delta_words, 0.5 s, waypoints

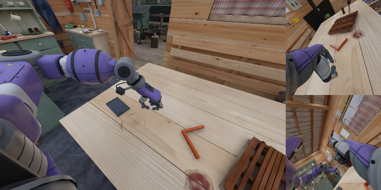R 281 221 -54, -90 -13 42, 43 -49 76, 0, tips 67 94 80, 21 33 67, 5 33 68, -11 32 65. L 36 359 281, -1 100 0, -99 -1 14, 4, tips 18 -33 106, 18 -61 108, 6 -44 74, -10 -40 66. Base. Head 36 43. Camera 502, 0 69 73, 100 0 0

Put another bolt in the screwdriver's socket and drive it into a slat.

R right 57 down 11 near 28 tipnear 7 ccw 1 tipleft 12t497502500i500501497m500503492r500504493 L right 0 tipaway 0 close 1t500500500i500500500m500500500r500500500 B500500500 E500500
